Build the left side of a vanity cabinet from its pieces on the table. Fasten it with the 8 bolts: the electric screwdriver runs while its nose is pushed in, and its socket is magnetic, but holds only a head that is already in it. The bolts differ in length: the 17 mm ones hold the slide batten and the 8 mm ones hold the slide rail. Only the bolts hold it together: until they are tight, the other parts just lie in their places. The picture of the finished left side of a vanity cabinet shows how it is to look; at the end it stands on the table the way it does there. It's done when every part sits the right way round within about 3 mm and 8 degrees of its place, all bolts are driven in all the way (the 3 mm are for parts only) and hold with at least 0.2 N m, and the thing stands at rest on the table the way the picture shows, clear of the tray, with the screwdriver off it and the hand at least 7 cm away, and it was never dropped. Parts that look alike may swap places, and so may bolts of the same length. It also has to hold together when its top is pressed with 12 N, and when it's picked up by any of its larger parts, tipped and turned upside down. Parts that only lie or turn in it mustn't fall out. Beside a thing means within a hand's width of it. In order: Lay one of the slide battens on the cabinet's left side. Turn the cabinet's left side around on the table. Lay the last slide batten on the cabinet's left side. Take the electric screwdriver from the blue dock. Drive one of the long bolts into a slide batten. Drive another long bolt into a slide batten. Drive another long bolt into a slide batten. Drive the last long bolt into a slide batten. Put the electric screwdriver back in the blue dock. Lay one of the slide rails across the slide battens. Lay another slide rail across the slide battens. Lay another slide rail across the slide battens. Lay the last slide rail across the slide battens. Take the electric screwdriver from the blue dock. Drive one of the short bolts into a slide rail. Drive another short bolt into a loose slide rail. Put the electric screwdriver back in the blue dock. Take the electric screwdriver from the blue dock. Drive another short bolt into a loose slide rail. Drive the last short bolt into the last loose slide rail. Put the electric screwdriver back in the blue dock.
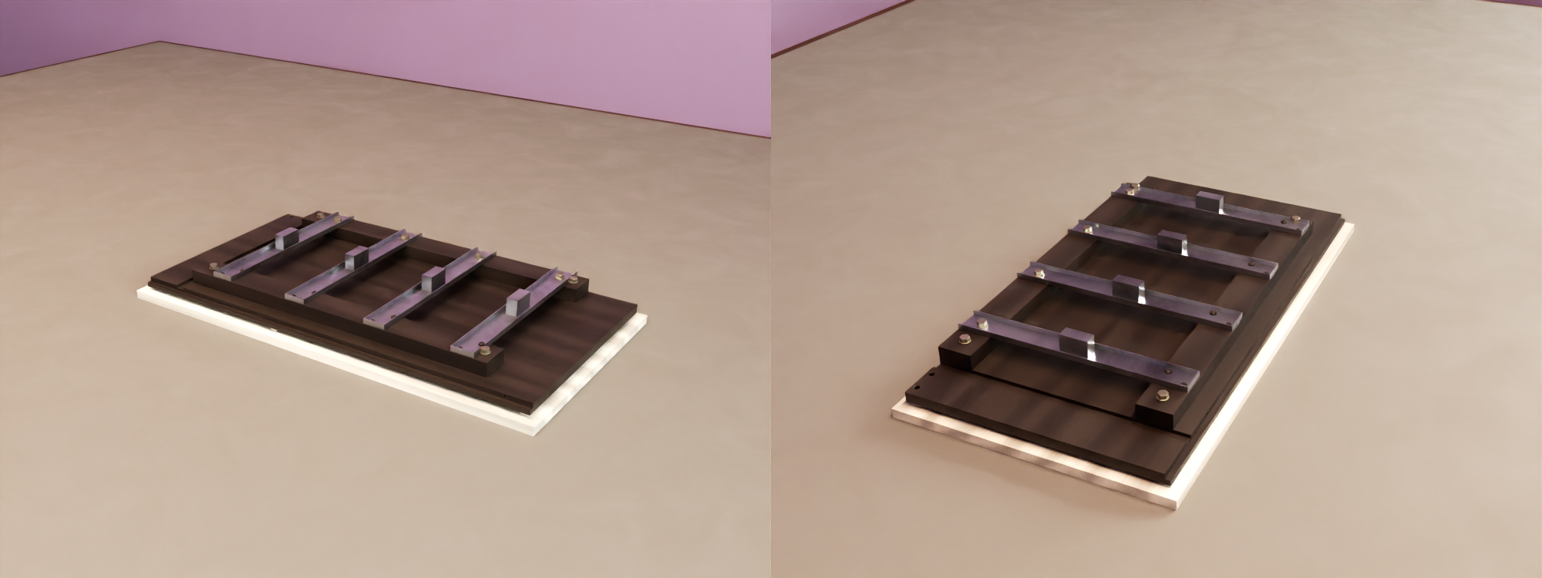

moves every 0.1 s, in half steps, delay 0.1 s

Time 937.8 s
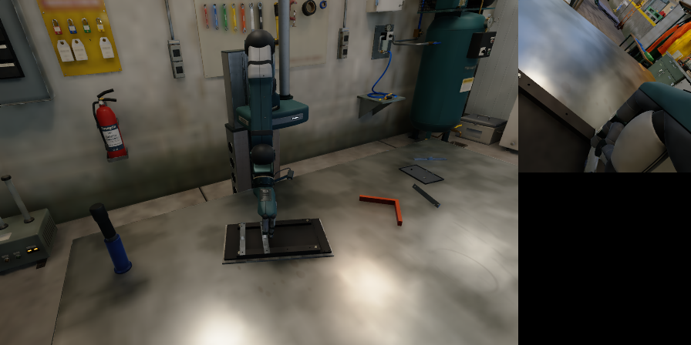C528 R502638410500599487498487401000t521544581i518548625m506544574e501516495

hold
hold
hold
hold
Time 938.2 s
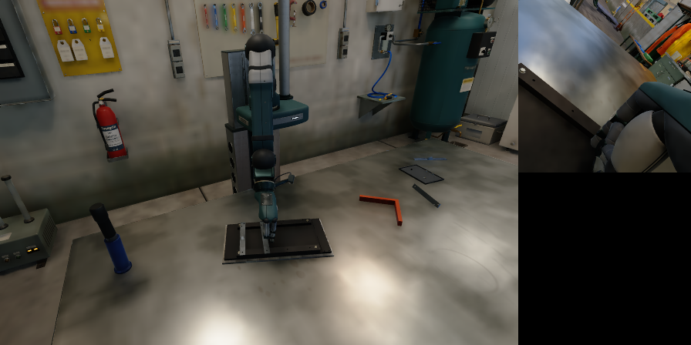C528 R503639410500599486498486401000t521544581i518548625m506544574e501517495

hold
R500502500
R499508499
R497512497
R497512497
R497510497
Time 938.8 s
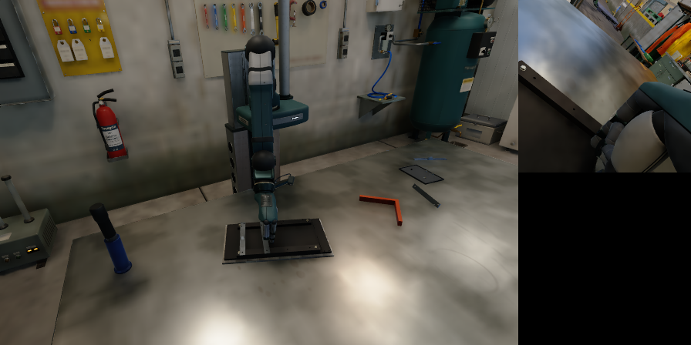C528 R502641410499599486498486401000t521544581i518548625m506544574e500518494

R493506498500502500500
R490502501
R490498501500502500500
hold
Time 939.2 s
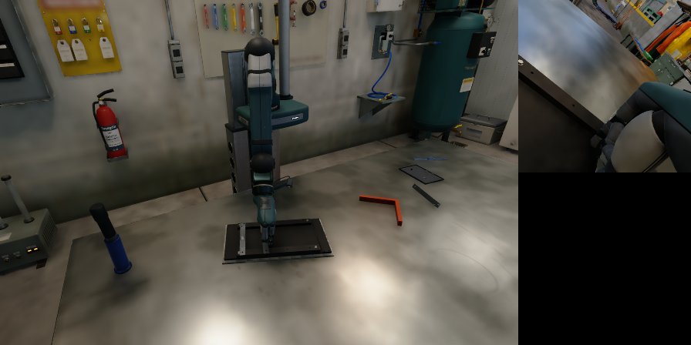C528 R501641410499599486497486401000t521544581i518548625m506544574e500519493

R497500500
R497498500
R501490501
R504476502
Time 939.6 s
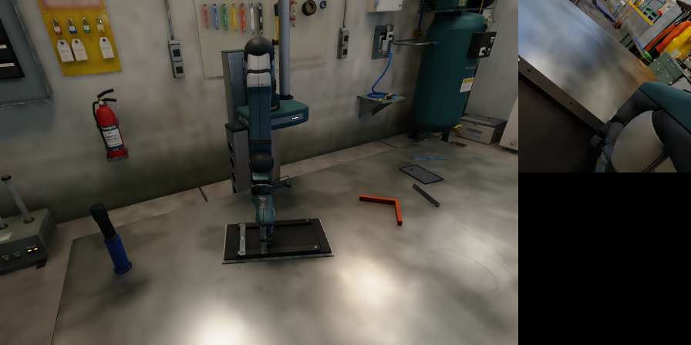C528 R500640410499599486497486401000t521544581i518548625m506544574e500518494

R503460500
R501450499
R501450499
R503462500
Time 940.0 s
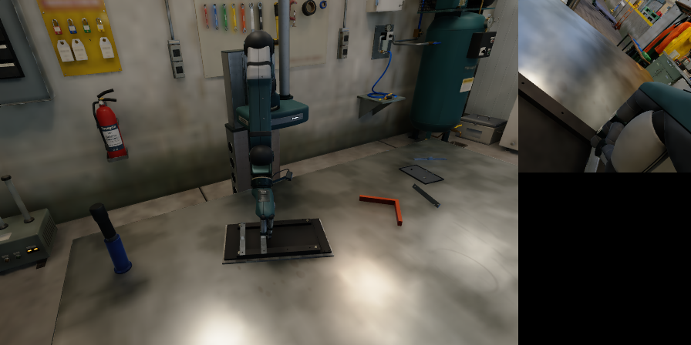C528 R501631410500599486497486401000t521544581i518548625m506544574e500512498

hold
R500494500
hold
R500500500
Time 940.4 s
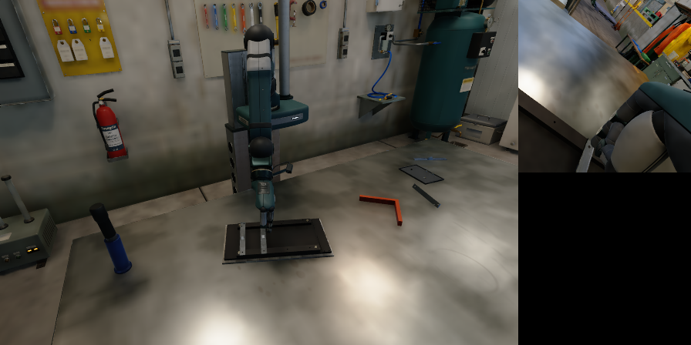C528 R501629410500599486497486401000t521544581i518548625m506544574e500510499

hold
hold
R485502511503502500500
R468504524508506500500
R451506538513510499500
